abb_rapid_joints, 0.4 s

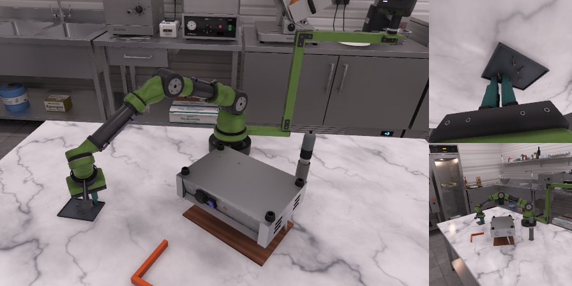R joints 43 59 1 60 -45 80 91, 354 -421 20, -29 -19 -94, 56 -83 -1, 11. Camera 1017 -8 666, -85 -4 -53, -6 100 2
MoveAbsJ [43.0,59.1,1.3,60.1,-44.9,80.0,90.7], vmax, fine, tool0;
g_MoveTo 11.1;

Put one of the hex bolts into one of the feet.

MoveAbsJ [42.9,58.8,1.2,60.1,-44.9,80.3,90.5], vmax, fine, tool0;
g_MoveTo 0.1;
